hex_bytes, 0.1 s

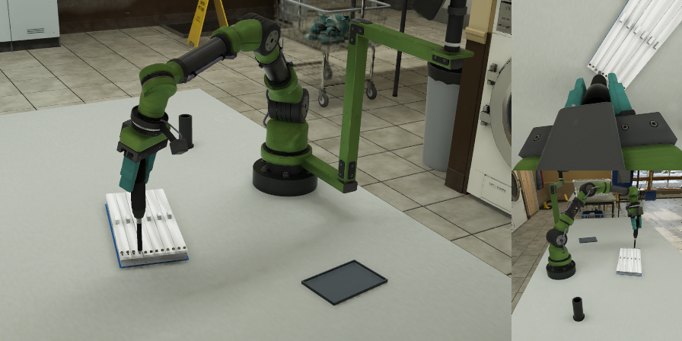R -220 588 1301, -25 96 14, 49 0 87, 36. Camera 1538, 1 40 92, 100 -3 0

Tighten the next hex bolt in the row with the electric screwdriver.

7FF7FB7FA800800800FFF
